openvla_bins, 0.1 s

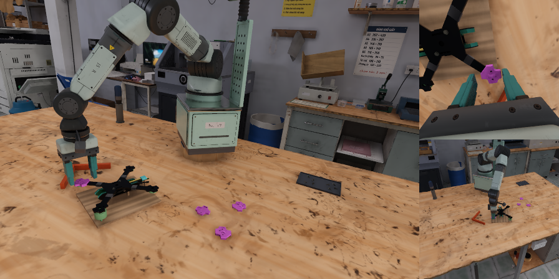R -377 110 724, -7 93 37, -73 21 -65, 52. Camera 1220, 7 -93 -37

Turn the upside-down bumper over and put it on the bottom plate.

140 125 125 129 126 127 142
